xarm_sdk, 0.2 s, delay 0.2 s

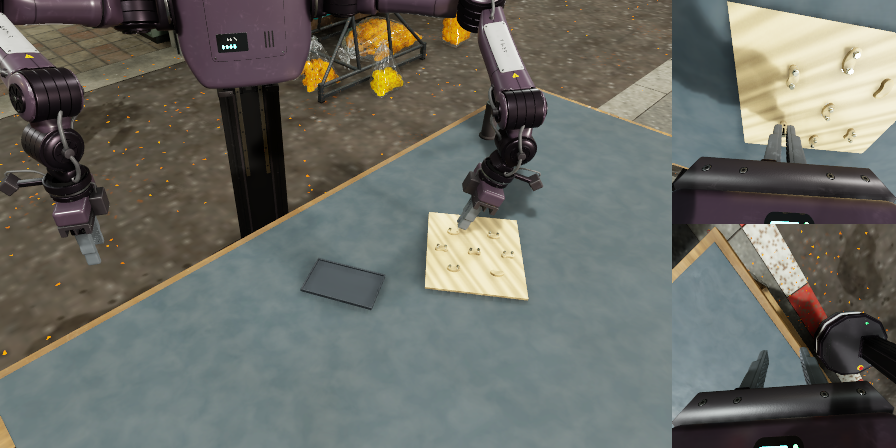R 504 -330 156, 0 0 -100, -100 0 0, 44. L 468 398 42, -10 -32 -94, 94 -34 2, 6. Base. Camera 1271 -79 772, -75 18 -64, 24 97 -1
right.set_servo_cartesian([504.0, -330.3, 155.9, -179.9, 0.1, -90.1])
right.set_gripper_position(340)
left.set_servo_cartesian([468.0, 397.9, 41.9, 178.7, 19.6, 69.6])
left.set_gripper_position(47)
base.move(0.0, 0.0, 0.0)

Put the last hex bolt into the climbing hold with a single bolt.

right.set_servo_cartesian([504.0, -330.3, 155.9, -179.9, 0.2, -90.1])
left.set_servo_cartesian([468.6, 397.5, 33.2, 178.7, 19.6, 69.5])
left.set_gripper_position(28)
